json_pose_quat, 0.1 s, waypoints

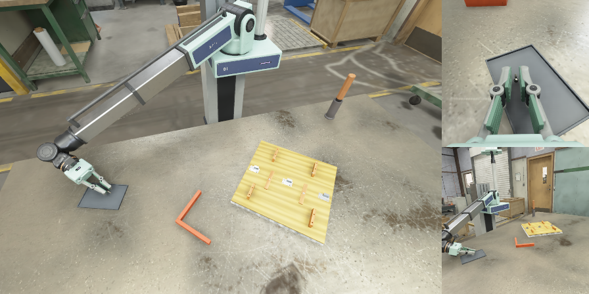R 588 -653 21, 64 68 -35, 73 -69 0, 11. Base. Camera 1029 -334 670, -61 16 -77, 26 96 -1
{"arm": {"position": [0.588, -0.653, 0.021], "rotation": [0.225, -0.756, -0.324, -0.522], "gripper": 0.011}, "base": [0.000, 0.000, 0.000]}

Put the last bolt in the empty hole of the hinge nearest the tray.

{"arm": {"position": [0.588, -0.654, 0.020], "rotation": [0.227, -0.753, -0.328, -0.523]}}
